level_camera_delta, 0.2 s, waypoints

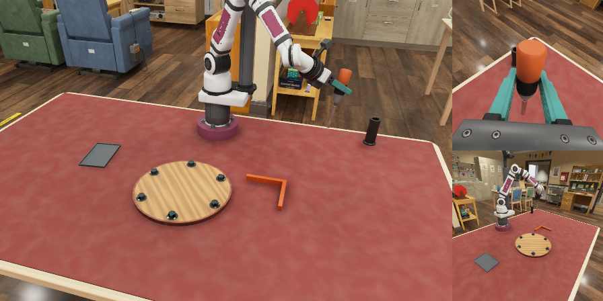R 376 442 1058, 78 54 33, 40 -2 -91, 34. Camera 724, 1 54 84, 100 -1 0

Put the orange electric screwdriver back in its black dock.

R537498530503488497490
